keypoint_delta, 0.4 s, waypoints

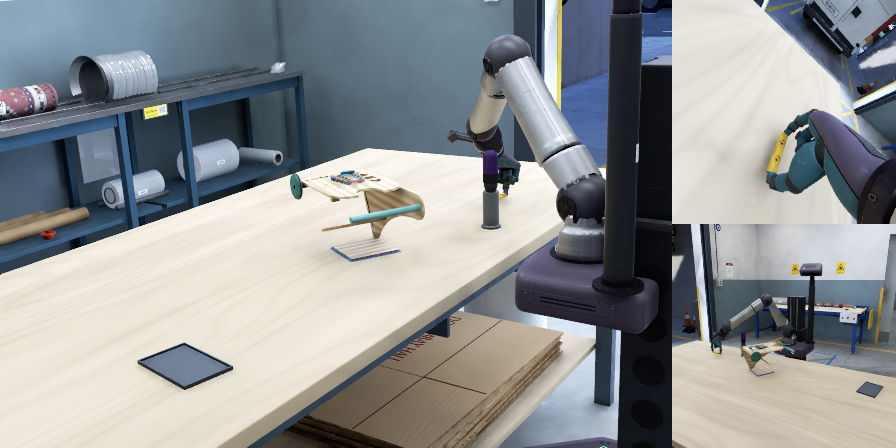R 398 599 2213, 0 100 -1, 62 1 78, 44, tips 15 7 123, 15 88 125, 7 45 63, -10 42 57, -22 41 51. Base. Camera 622, -2 28 96, 100 6 0

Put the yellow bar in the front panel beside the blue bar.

R499489499510499513490499489t500506500i501493500m500500500r500502499l500501499
